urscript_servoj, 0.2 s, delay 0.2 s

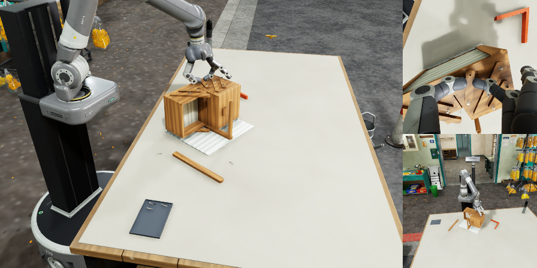R joints -25 16 14 105 -19 61 -26, 483 328 186, 8 10 -99, 64 75 13, 10, tips 0 -18 158, 30 113 166, 0 15 161, -30 113 166. Torso joints 643. Base. Camera 1168 -934 855, -40 73 -55, 88 48 0
servoj([-0.4317, 0.2857, 0.2479, 1.8372, -0.3355, 1.0574, -0.4538])
rq_move(239)
set_thumb([0.000, -0.018, 0.158])
set_index([0.030, 0.113, 0.166])
set_middle([0.000, 0.015, 0.161])
set_ring([-0.030, 0.113, 0.166])
set_torso([0.643])
set_base([0.000, 0.000, 0.0000])

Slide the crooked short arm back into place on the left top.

servoj([-0.4315, 0.2831, 0.2483, 1.8331, -0.3370, 1.0653, -0.4567])
rq_move(255)
set_thumb([0.000, -0.017, 0.158])
set_middle([0.000, 0.013, 0.159])
set_base([0.000, 0.000, -0.0001])
